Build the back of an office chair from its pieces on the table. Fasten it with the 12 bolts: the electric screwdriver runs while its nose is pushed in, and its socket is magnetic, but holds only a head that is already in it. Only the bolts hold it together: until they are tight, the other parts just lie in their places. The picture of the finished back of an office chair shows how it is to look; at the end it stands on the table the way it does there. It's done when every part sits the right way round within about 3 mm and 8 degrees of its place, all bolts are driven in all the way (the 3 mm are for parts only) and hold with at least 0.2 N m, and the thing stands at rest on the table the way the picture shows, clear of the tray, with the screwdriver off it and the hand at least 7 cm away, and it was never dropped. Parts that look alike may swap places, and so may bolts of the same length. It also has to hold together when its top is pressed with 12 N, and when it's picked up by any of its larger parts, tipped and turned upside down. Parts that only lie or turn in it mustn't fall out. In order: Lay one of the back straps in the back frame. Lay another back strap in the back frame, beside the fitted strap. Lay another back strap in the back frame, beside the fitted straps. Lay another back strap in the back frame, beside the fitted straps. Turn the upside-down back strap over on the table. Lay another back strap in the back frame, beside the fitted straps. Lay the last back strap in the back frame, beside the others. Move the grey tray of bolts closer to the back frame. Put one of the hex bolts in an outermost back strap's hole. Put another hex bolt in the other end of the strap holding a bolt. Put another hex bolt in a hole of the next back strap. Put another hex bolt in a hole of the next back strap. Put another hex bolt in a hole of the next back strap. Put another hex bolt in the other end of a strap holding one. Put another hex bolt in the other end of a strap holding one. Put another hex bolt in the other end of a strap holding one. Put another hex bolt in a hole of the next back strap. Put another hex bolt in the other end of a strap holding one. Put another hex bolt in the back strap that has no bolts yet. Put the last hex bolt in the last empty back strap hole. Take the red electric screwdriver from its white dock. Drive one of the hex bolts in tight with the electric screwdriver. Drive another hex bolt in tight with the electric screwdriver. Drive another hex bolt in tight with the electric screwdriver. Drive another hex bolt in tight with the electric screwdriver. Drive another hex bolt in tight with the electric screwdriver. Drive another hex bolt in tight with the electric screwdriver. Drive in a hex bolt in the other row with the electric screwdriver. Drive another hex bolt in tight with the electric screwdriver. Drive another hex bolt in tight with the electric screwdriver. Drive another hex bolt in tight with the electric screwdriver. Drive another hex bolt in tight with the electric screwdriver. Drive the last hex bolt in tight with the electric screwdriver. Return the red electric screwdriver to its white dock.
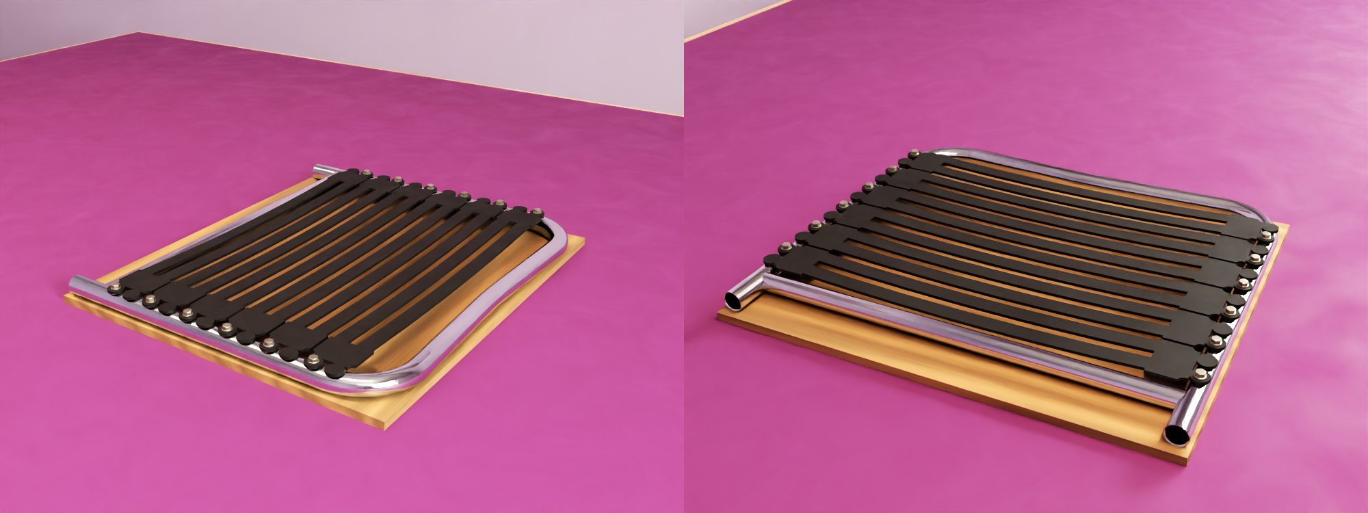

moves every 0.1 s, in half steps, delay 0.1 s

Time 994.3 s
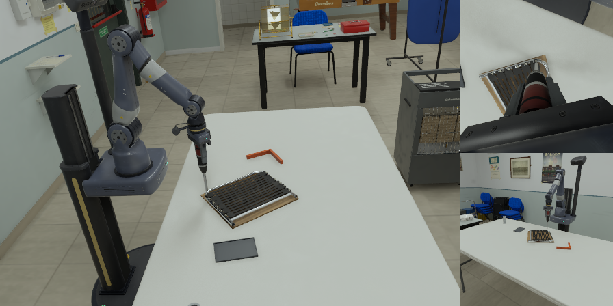C529 R453700605499600500450500587038e399577615

R502498502
R500498500
hold
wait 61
R496496502498500500500
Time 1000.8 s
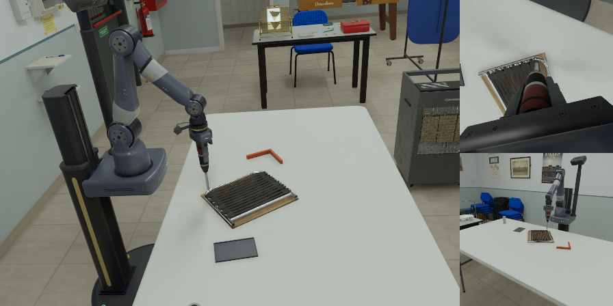C529 R454700606500600500450500587038e399578615

R480498509492500494500
R467500515483500487500
R463502518481500485500
R469506515483500487500
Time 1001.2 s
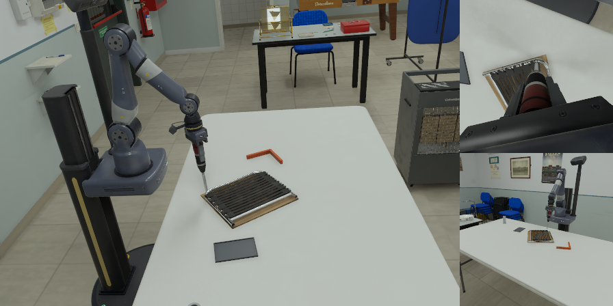C529 R449701608506599491451511586038e395576617

R482506507492500492500
R492504500
R498504498
R500506498
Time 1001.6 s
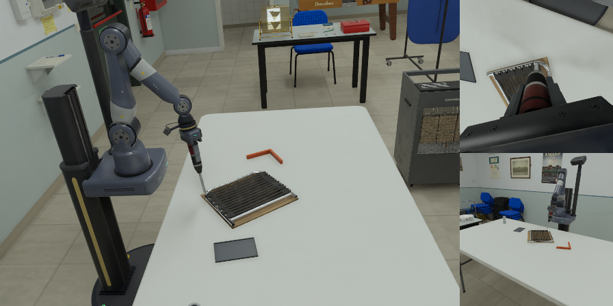C529 R446702609511598486451518586038e390576618

R500504498
hold
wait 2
R500498500
hold
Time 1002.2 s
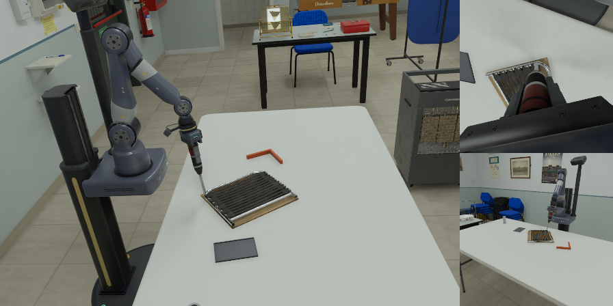C529 R446703609511598486451517586038e392576618

hold
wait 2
R500500500
hold
R502500500
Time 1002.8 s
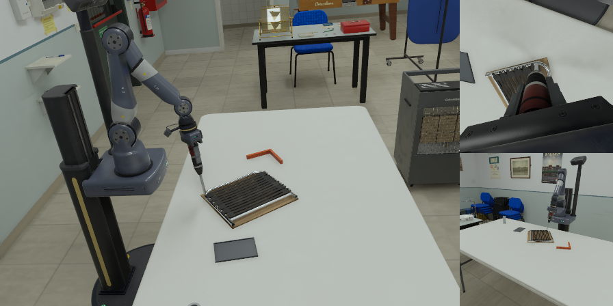C529 R446704609510598486451517586038e392576618

R502500498
R500500498
hold
R498500500
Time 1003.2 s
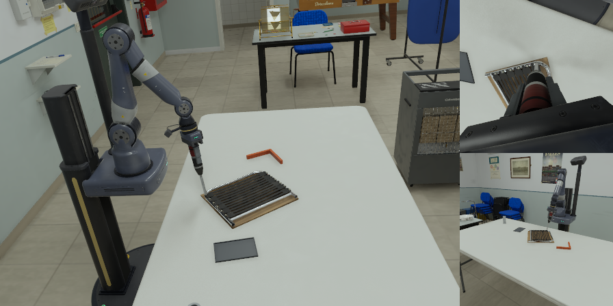C529 R447704609511598486451517586038e393576618

R500500498
R506498492504500504500
R509498484510500510500
R511498482512500509500
